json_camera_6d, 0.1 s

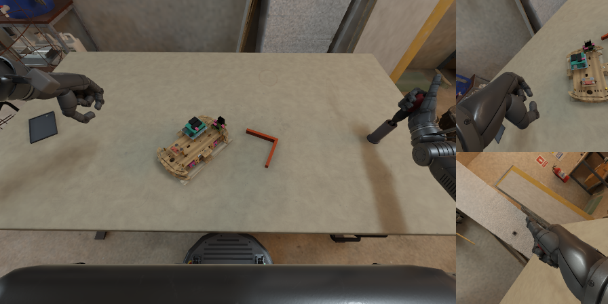R 552 -201 572, -57 -75 35, 82 -53 20, 0, tips 66 95 79, 21 33 71, 5 28 62, -11 27 62, -30 56 80. L -331 -96 449, 0 52 85, -18 84 -52, 4, tips 18 -33 107, 18 -61 108, 6 -44 74, -10 -40 66, -21 -39 59. Base. Head 0 55. Camera 588, 0 -53 -85
{"right": {"position": [0.552, -0.201, 0.572], "rotation": [-0.038, -0.401, -0.915, 0.823, -0.532, 0.198], "gripper": 0.000, "thumb": [0.066, 0.095, 0.079], "index": [0.021, 0.033, 0.071], "middle": [0.005, 0.028, 0.062], "ring": [-0.011, 0.027, 0.062], "little": [-0.030, 0.056, 0.080]}, "left": {"position": [-0.331, -0.096, 0.449], "rotation": [0.984, 0.151, -0.095, -0.178, 0.838, -0.515], "gripper": 0.004, "thumb": [0.018, -0.033, 0.107], "index": [0.018, -0.061, 0.108], "middle": [0.006, -0.044, 0.074], "ring": [-0.010, -0.040, 0.066], "little": [-0.021, -0.039, 0.059]}, "base": [0.000, 0.000, 0.000], "head": [0.001, 0.959]}

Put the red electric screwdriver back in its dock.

{"right": {"position": [0.552, -0.200, 0.574], "rotation": [-0.042, -0.404, -0.914, 0.823, -0.533, 0.198], "gripper": 0.000, "thumb": [0.064, 0.095, 0.079], "index": [0.022, 0.033, 0.069], "middle": [0.005, 0.030, 0.060], "ring": [-0.011, 0.029, 0.059], "little": [-0.030, 0.057, 0.081]}, "left": {"position": [-0.331, -0.096, 0.449], "rotation": [0.984, 0.150, -0.096, -0.178, 0.838, -0.515], "gripper": 0.003, "thumb": [0.018, -0.033, 0.107], "index": [0.018, -0.061, 0.108], "middle": [0.006, -0.044, 0.075], "ring": [-0.010, -0.040, 0.066], "little": [-0.021, -0.039, 0.059]}, "base": [0.000, 0.000, 0.000], "head": [0.001, 0.959]}
